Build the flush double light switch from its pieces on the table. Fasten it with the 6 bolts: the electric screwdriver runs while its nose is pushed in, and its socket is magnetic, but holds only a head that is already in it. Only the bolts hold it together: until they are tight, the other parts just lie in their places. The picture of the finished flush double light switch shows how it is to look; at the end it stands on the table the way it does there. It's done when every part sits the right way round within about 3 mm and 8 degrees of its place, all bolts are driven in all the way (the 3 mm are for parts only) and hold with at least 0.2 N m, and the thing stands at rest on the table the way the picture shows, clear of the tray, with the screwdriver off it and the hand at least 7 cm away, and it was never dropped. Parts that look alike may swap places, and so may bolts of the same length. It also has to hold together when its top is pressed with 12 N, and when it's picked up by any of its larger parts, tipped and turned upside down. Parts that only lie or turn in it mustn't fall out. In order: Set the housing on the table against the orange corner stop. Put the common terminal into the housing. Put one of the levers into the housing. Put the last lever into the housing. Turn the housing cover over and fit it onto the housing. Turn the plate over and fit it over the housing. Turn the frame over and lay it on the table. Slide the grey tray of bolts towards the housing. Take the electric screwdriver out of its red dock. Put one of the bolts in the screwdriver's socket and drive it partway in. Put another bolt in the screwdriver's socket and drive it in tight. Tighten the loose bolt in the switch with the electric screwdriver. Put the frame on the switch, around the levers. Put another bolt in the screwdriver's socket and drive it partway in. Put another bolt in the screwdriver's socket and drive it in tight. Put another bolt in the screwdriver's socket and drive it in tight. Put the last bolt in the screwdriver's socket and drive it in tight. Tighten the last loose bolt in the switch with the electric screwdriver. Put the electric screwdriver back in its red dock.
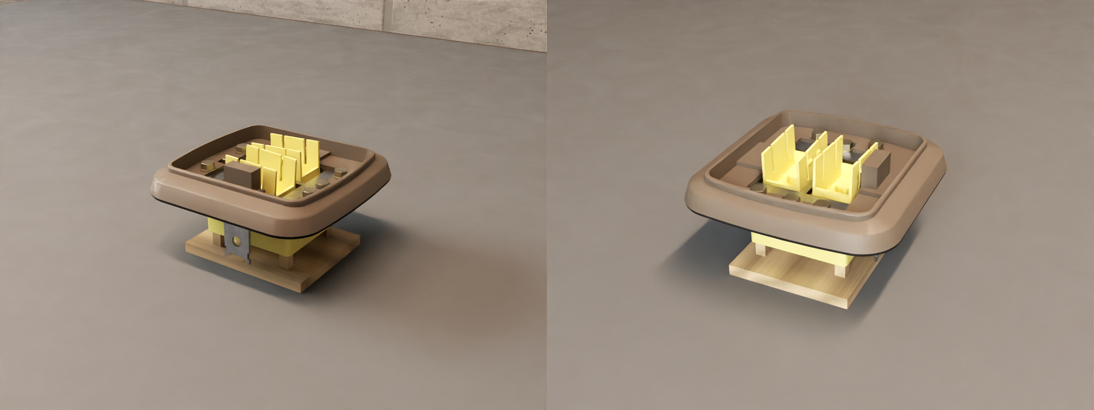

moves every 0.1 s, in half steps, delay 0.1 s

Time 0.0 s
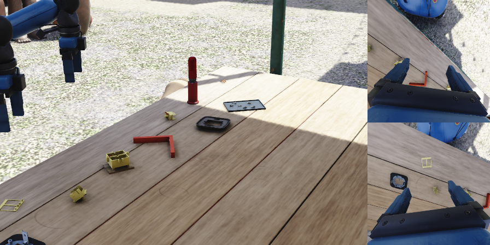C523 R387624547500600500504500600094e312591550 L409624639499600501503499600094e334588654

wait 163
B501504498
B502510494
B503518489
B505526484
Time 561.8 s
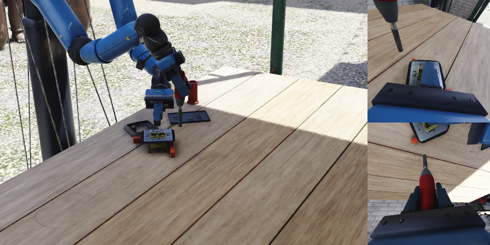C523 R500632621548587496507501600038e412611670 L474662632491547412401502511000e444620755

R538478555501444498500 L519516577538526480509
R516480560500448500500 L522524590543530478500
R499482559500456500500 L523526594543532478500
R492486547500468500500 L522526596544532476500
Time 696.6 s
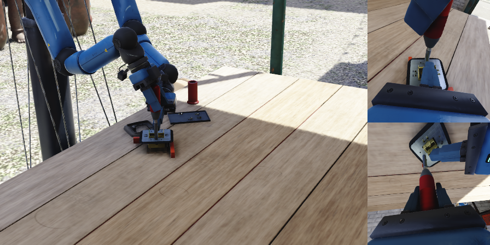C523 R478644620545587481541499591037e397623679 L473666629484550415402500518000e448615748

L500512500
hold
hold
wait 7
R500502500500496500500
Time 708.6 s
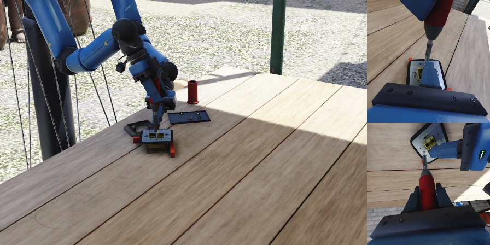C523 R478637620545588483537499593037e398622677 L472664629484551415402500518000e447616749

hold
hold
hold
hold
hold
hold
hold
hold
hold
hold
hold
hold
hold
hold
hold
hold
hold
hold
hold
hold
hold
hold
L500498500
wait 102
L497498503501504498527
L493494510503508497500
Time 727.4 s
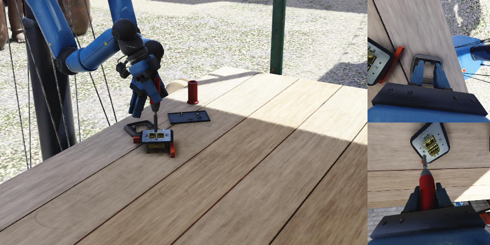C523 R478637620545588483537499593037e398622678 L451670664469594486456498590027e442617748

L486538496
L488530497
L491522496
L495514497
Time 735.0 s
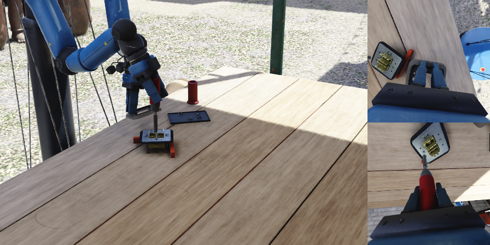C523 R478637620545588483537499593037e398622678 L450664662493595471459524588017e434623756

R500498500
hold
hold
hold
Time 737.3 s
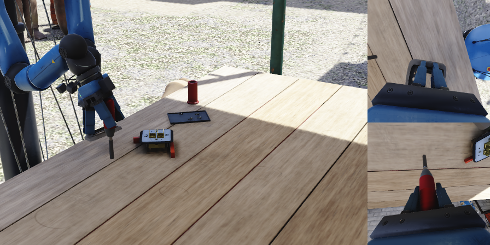C523 R448638574545588483537499593037e369622632 L420664615497595468460528587017e403623712

hold
hold
hold
hold
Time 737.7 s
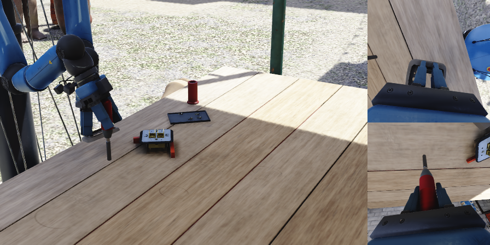C523 R448637574545588483537500593037e368622631 L420663615497595468460528587017e402623710

hold
hold
hold
L501498503
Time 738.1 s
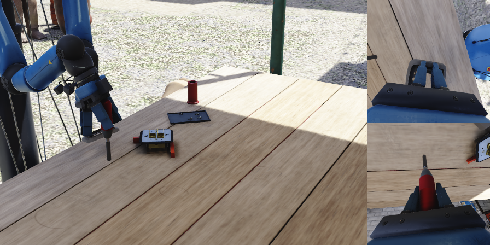C523 R447638573545588483537499593037e368622631 L419664614497595468460528587017e402623710

hold
hold
hold
hold
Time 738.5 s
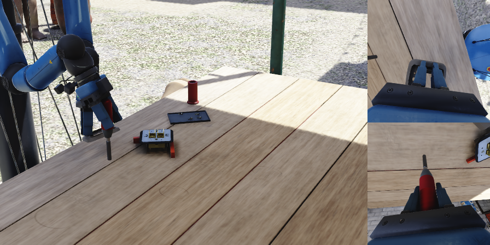C523 R447637573545588483537499593037e368622631 L420664614497595468460528587017e402623710

hold
hold
hold
hold
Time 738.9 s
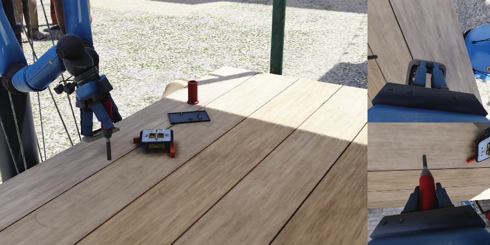C523 R447637573545588483537499593037e368622631 L419664614497595468460528587017e402623710

hold
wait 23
L503498503500502500500
L513496506501504503500
L530494512506508505500
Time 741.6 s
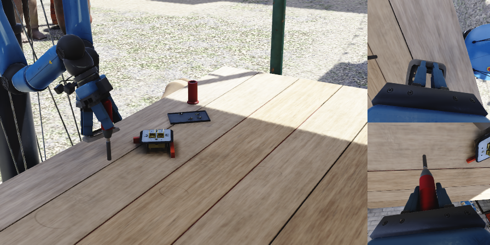C523 R447637573545588483537499593037e368622631 L420663614496595468460528587017e402623710

L553492520509514509500
L571490528512520512500
L585488535516526514500
L594482535516528514500
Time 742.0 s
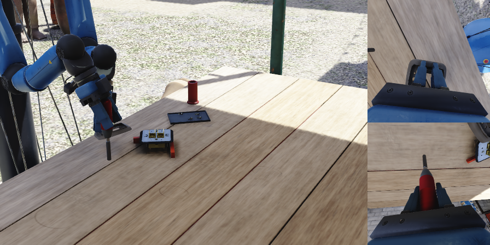C523 R447637573545588483537499593037e368622631 L433662620485596477470518594017e413619706

L596480536516526514500
L590484535516526514500
L582490531514524513500
L570498526513518510500
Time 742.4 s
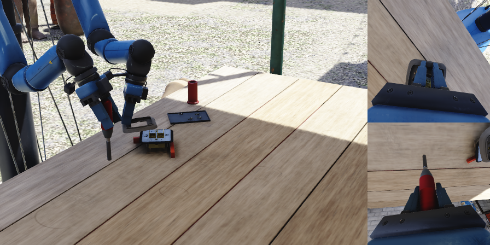C523 R447637573545588483537499593037e368622631 L453658627470595492489505599017e429607698

L548506520508514506500
L527512513504508502500
L511514505502502501500
L502510501
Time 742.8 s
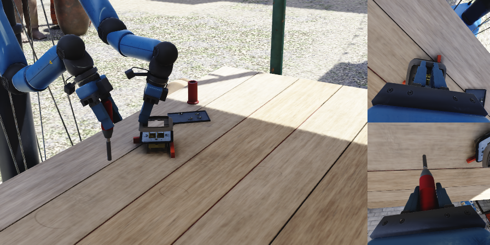C523 R448638573545588483537499593037e368622631 L463660631465594500498499600017e435600695

hold
L498502499
hold
hold
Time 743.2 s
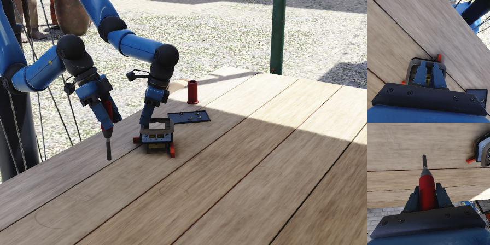C523 R447637573545588483537499593037e368622631 L463661631465594500498499600017e435600695

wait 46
L498498499
L496500498
hold
L498502499
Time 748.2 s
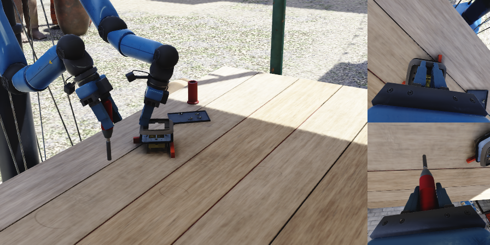C523 R447637573545588483537499593037e368622631 L462662630465594500498499600017e435600694

L498502499
L498504499
L498506499
L498508499
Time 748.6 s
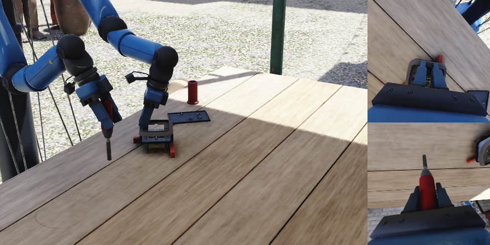C523 R447637573545588483537499593037e368622631 L462663630465594500498499600017e435600694

L498508499
L500510500
L500510500
L499510502
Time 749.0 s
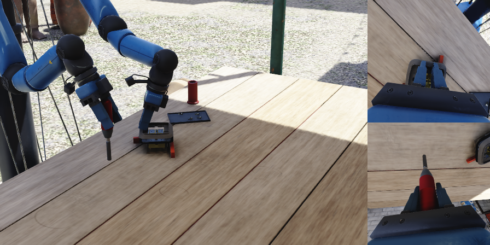C523 R447637573545588483537499593037e368622631 L462665630465594500498499600017e435599694

L499508502
L499508502
L500508500
L500508500
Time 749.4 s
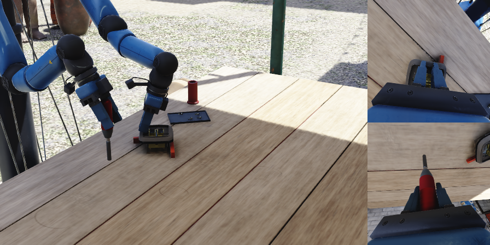C523 R447637573545588483537499593037e368622631 L462667630465594500498499600017e435599694

L500506500
L500504500
L500502500
hold
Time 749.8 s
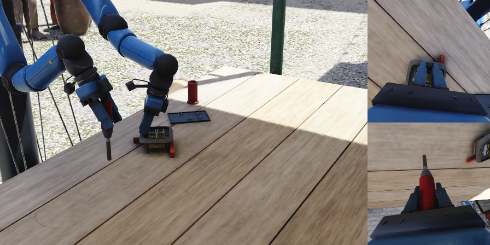C523 R447637573545588483537499593037e368622631 L462669630465594500498499600017e436598693

hold
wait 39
L499500502500500500514
L499500502500500500507
hold
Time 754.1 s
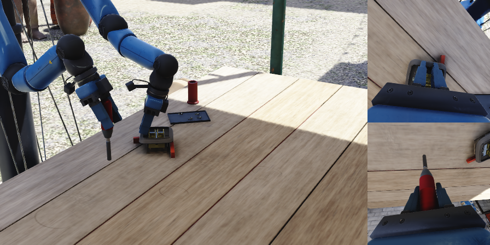C523 R447637573545588483537499593037e368622631 L462669630465594500498499600017e436598693

hold
hold
hold
hold
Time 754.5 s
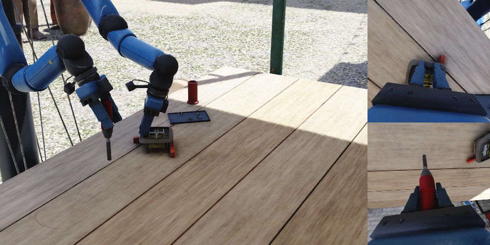C523 R447637573545588483537499593037e368622631 L462669630465594500498499600024e435598693

L500492500
L504486502
L508478502
L510470502
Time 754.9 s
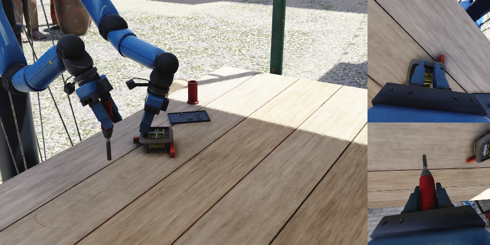C523 R447637573545588483537499593037e368622631 L463667630465594500498499600024e435598693

L510470502
L507478503
L504488500
hold
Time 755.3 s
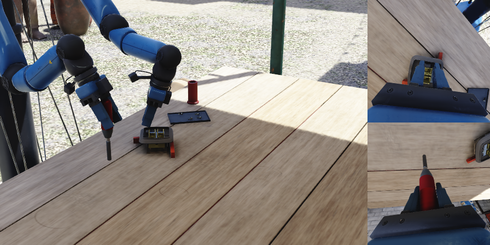C523 R447637573545588483537499593037e368622631 L465661630465594500498499600024e437597694

L498498499
hold
hold
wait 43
R499494502
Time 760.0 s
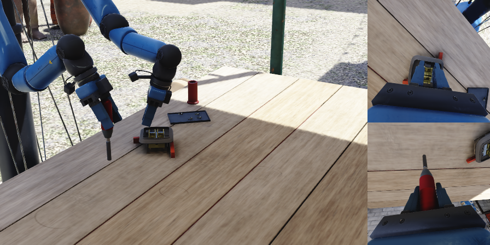C523 R447637573545588483537499593037e368622631 L465661630465594500498499600024e437597693

R499488502
R498480499
R498476499
R499478502
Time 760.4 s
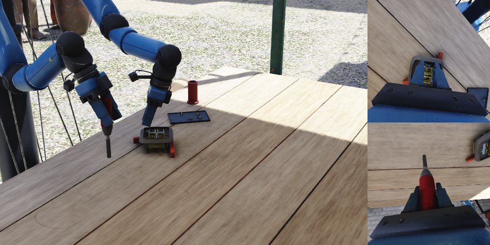C523 R447635573545588483537499593037e368622630 L465661630465594500498499600024e437597693

R499486502
R499492502
hold
hold
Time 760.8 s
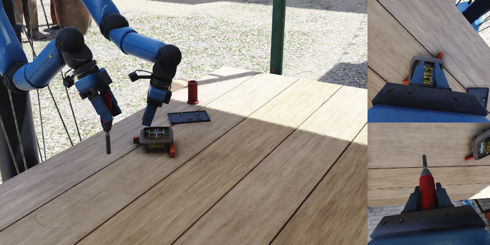C523 R447632573545588483537499593037e369621629 L465661630465594500498499600024e437597693

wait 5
B500502500
B500511500
B500524500
B500537500
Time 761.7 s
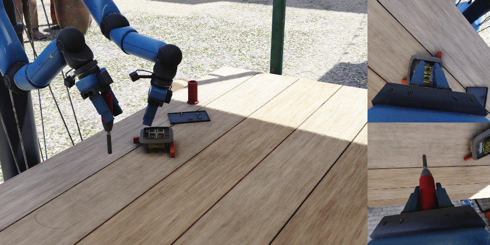C523 R448633575545588483537499593037e370621631 L466661632465594501498498600024e438597695

B500547500
B501555500
B501559501
B500559500
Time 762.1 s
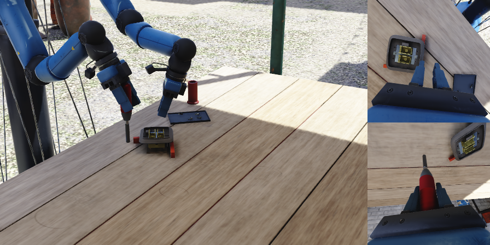C523 R463632598545588483537499593037e385621653 L481661654465594500497499600024e452597717

B500556500
B500551500
B500543500
B500533500
